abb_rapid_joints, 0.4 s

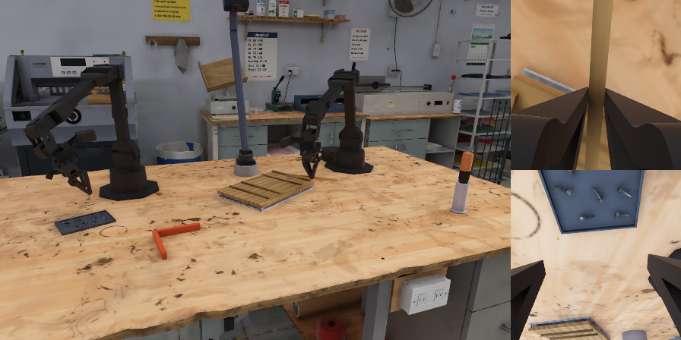R joints -38 4 113 17 88 31, 308 -587 869, -14 48 -87, -96 -29 0, 66. L joints 52 20 92 0 73 -78, 314 140 833, -6 8 -100, 76 -64 -9, 8. Camera 1417 -471 1230, -90 33 -29, 34 94 1
T_ROB_R: MoveAbsJ [-37.8,4.5,112.6,17.0,88.1,31.1], vmax, fine, tool0;
T_ROB_R: g_MoveTo 65.8;
T_ROB_L: MoveAbsJ [52.5,20.0,92.3,-0.3,73.3,-77.9], vmax, fine, tool0;
T_ROB_L: g_MoveTo 8.1;

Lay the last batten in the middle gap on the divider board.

T_ROB_R: g_MoveTo 65.7;
T_ROB_L: MoveAbsJ [61.0,26.8,80.9,-0.3,73.4,-85.8], vmax, fine, tool0;
T_ROB_L: g_MoveTo 0.0;
